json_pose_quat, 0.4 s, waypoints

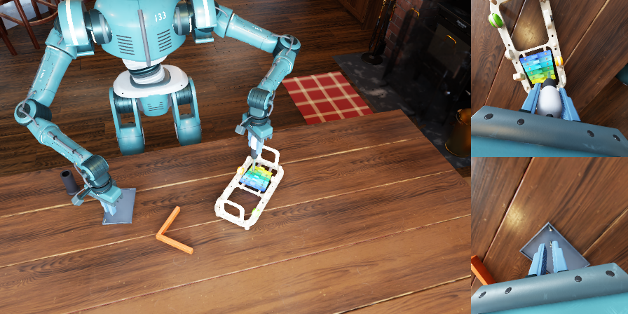R 495 -212 42, 0 0 -100, -67 -74 0, 13. L 439 307 161, 0 0 -100, -95 -31 0, 34. Base. Camera 1309 -23 1074, -66 20 -72, 26 96 2
{"right": {"position": [0.495, -0.212, 0.042], "rotation": [0.001, 0.933, -0.361, 0.001], "gripper": 0.013}, "left": {"position": [0.439, 0.307, 0.161], "rotation": [0.001, 0.809, -0.587, -0.001], "gripper": 0.034}, "base": [0.000, 0.000, 0.000]}

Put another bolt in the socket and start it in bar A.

{"right": {"position": [0.507, -0.220, 0.032], "rotation": [0.002, 0.962, -0.274, 0.001], "gripper": 0.009}, "left": {"position": [0.439, 0.307, 0.155], "rotation": [0.002, 0.809, -0.587, 0.000], "gripper": 0.000}}
